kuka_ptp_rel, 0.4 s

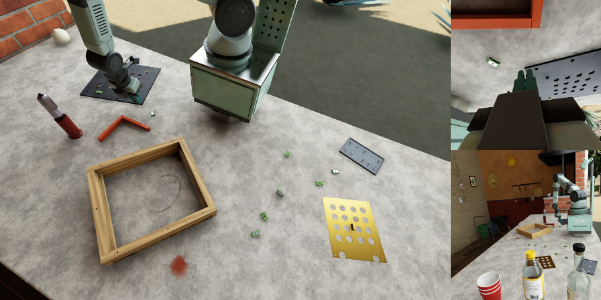R joints 51 52 3 122 -51 22 -10, 190 -329 45, -29 -6 -96, 20 -98 0, 6. Camera 604 231 644, -51 -19 -84, -44 89 6

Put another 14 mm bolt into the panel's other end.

PTP_REL {A1 0.43, A2 0.59, A3 -0.08, A4 -0.67, A5 -0.05, A6 -0.04, A7 -0.52}
GRIP(0.0)
